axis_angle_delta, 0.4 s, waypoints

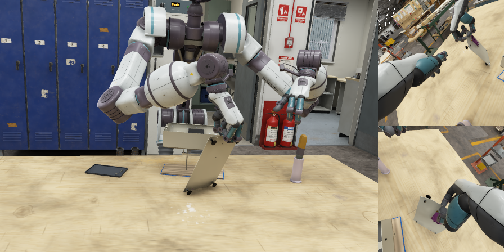R 660 14 218, -37 -11 -92, 77 52 -37, 0, tips 25 52 129, 28 71 132, 8 54 80. L 598 302 274, 0 0 -100, -87 50 0, 0, tips 83 -118 99, 33 -101 130, 7 -105 137. Base. Camera 1734 -310 532, -95 18 -24, 17 98 6

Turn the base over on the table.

right position: 0.0 0.0 -0.1; thumb: 0.1 0.9 -0.2; index: 0.2 -1.0 -0.3; middle: 0.0 0.0 -0.1
left position: 0.0 0.0 0.0; thumb: 0.0 0.0 0.0; index: 0.0 0.0 0.0; middle: 0.0 0.0 0.0
base: 0.0 0.0 0.0
